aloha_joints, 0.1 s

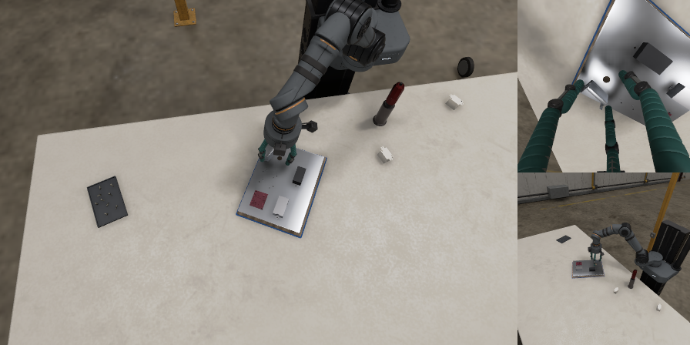R joints 13 35 32 89 -25 69 -18, 466 -348 50, -6 -6 -100, 71 70 -9, 80. Torso joints 595. Base. Camera 934 -455 1002, -40 4 -92, 14 99 -2
[0.221, 0.605, 0.567, 1.553, -0.433, 1.197, -0.307, 0.63, 0.595, 0.000, 0.000, 0.000]

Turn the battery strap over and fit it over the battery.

[0.218, 0.612, 0.579, 1.563, -0.425, 1.169, -0.300, 0.63, 0.595, 0.000, 0.000, 0.000]
